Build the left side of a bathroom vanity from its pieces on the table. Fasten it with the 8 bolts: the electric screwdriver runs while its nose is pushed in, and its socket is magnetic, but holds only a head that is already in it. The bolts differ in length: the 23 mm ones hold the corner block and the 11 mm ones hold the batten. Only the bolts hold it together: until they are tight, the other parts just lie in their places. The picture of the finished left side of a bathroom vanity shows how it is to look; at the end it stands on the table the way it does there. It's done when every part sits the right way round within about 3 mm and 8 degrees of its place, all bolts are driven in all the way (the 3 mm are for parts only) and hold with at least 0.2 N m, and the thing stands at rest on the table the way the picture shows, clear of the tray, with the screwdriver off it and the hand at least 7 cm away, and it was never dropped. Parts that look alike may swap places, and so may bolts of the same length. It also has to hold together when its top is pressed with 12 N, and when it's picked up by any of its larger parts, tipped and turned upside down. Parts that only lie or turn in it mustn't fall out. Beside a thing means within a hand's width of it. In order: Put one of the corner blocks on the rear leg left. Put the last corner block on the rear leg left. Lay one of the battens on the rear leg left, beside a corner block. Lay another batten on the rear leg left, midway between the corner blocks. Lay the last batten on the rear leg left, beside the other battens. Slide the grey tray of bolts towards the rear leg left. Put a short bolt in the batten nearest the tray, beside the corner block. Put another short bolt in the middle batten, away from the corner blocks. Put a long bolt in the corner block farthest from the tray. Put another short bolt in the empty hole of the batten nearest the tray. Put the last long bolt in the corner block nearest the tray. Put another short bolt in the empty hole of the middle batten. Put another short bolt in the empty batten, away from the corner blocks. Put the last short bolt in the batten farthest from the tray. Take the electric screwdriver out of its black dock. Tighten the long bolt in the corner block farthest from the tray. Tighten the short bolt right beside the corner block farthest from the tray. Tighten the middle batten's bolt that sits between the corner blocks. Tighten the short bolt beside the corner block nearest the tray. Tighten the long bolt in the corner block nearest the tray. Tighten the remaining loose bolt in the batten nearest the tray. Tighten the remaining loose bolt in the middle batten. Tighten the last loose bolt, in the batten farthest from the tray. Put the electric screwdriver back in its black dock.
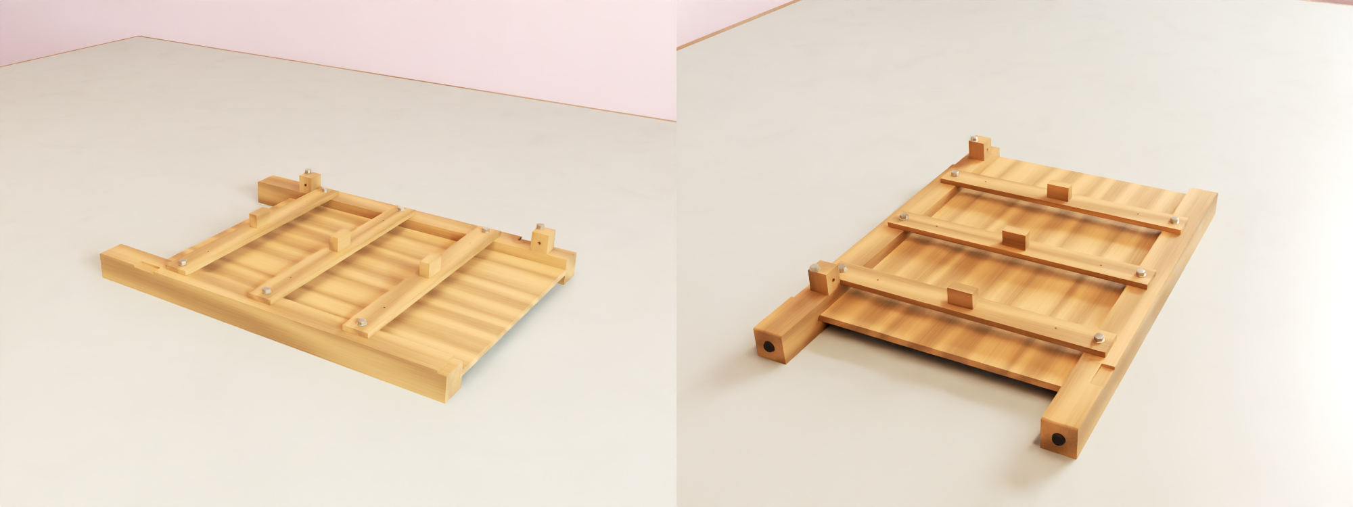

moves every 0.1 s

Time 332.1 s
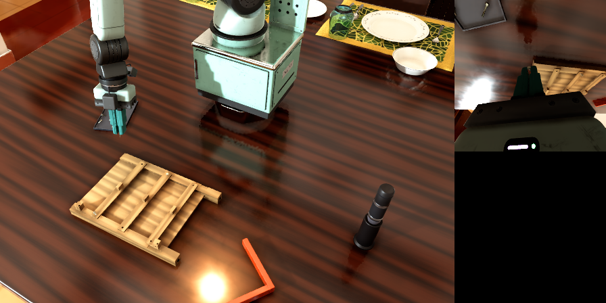C545 R424683452496597477599500486006e448547473

R513498468512485499500
R514498466513483500500e554513438
R516497462515481501500
R518497458516479503500
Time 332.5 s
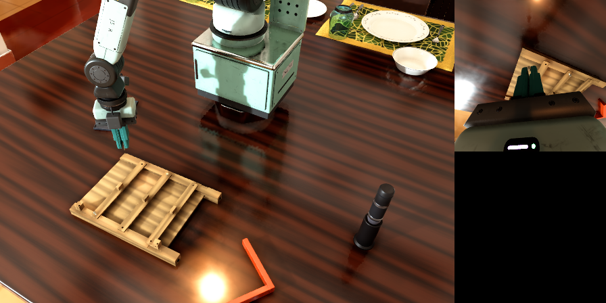C545 R431681435500600497599500513006e470552447

R519497456516479505500
R521498453516478506500e567534460
R521499453516477507500e569543464
R521499453515477508500e570550471
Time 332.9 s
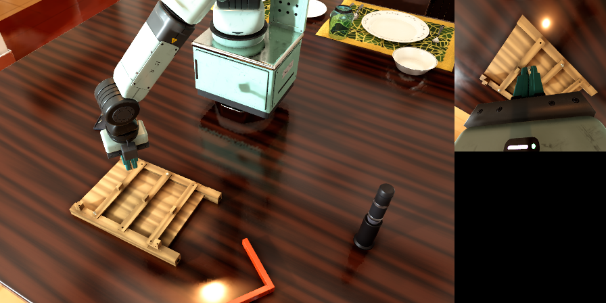C545 R439680416489598519590501544006e498566429

R521499452514477509500e563551479
R523499451514477510500e558553487
R523499452513476512500e554556493
R522500453511477513500e548557498
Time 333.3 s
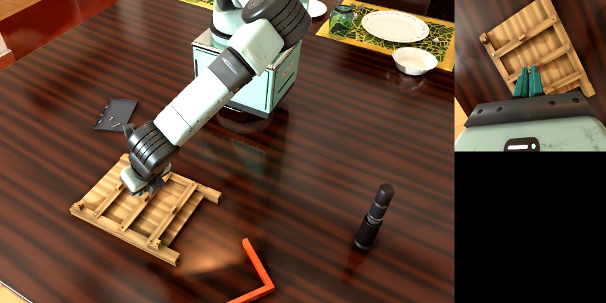C545 R447679399471590531573501568006e523588423

R523501451510477513500e538556502
R522503453509480512500
R520507456506484510500e510544502
R516512465503489507500
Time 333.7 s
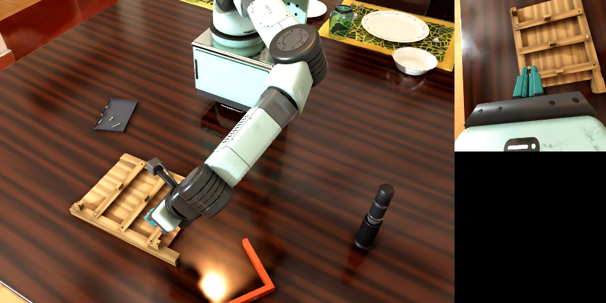C545 R457680377443577529547501588006e534609423

R511516476502494504500
R504514487
R501512494
R500508498
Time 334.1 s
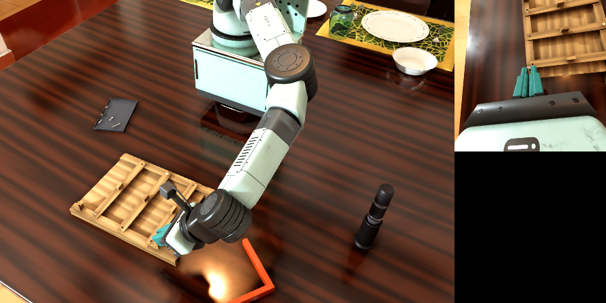C545 R461686370439574528542501591006e531617423

R500505500
R500503500
hold
hold
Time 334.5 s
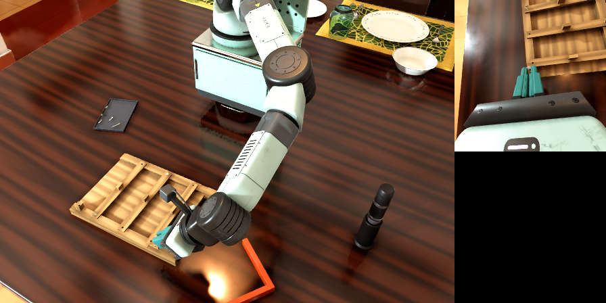C545 R461687370439575528542501591006e530618423

hold
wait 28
R500501501
R500503501
R500504501
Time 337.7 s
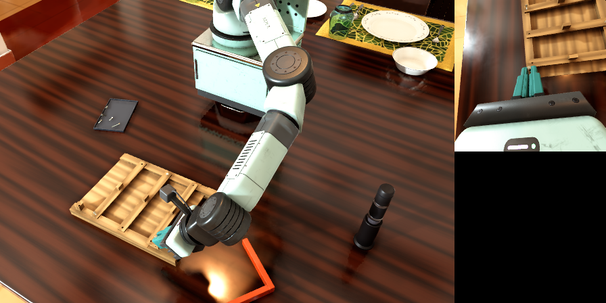C545 R461688370439575528542501591006e530618423

R500504500
R500504500
R500504500
R500504500
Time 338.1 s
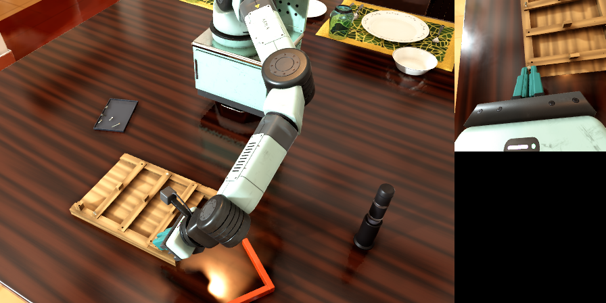C545 R461690370439575528542501591006e530619423

R500505500
R500506500
R500506500
R499505500
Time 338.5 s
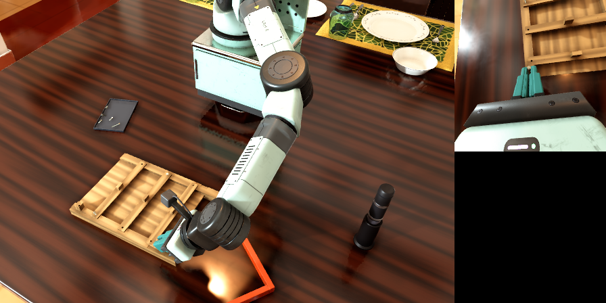C545 R461692370439575528542501591006e529621423

R499504500
R500503500
hold
R500501500
hold
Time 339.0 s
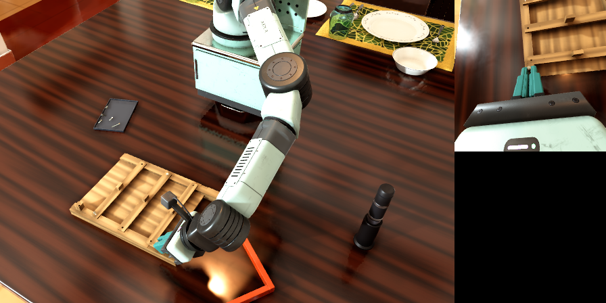C545 R460693370439575528542501591006e529622423

hold
hold
Re504512503
hold
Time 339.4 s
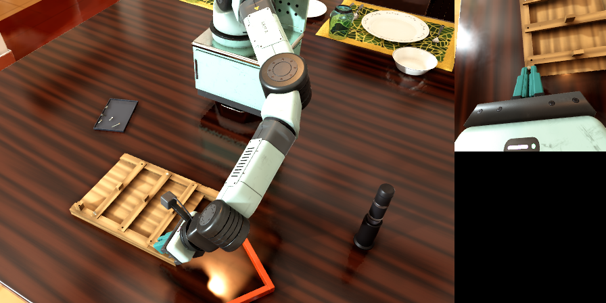C545 R460693370439575528542501591006e529623424

hold
hold
hold
hold
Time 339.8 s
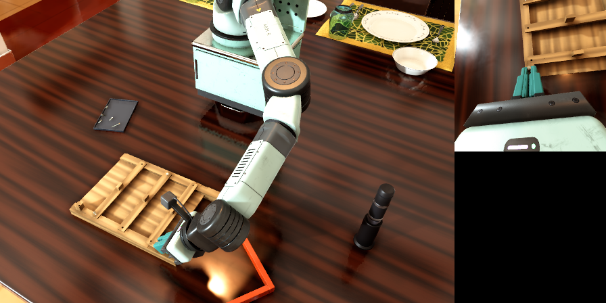C545 R460693370439575527542501591006e529625424

hold
hold
hold
hold
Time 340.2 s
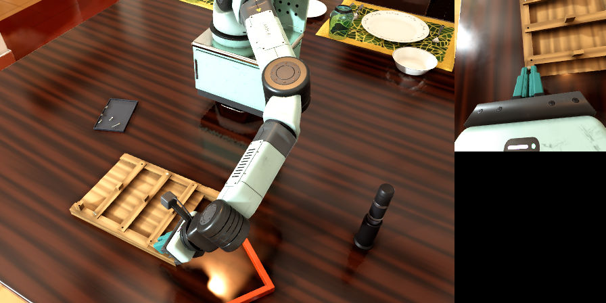C545 R460693370439575527542501591006e529625424

hold
hold
hold
hold
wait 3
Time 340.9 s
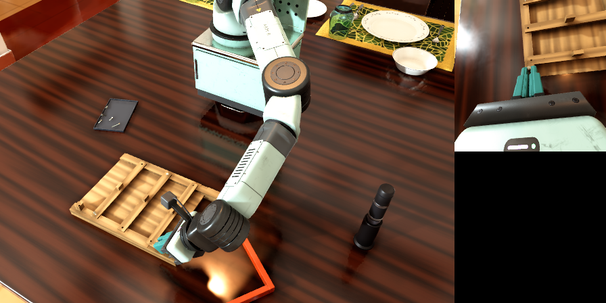C545 R460693370439575527542501591006e529625424

hold
hold
hold
hold
hold
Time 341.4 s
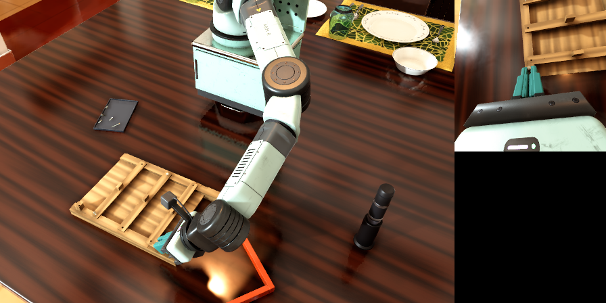C545 R460693370439575527542501591006e529625424

hold
hold
hold
hold
hold
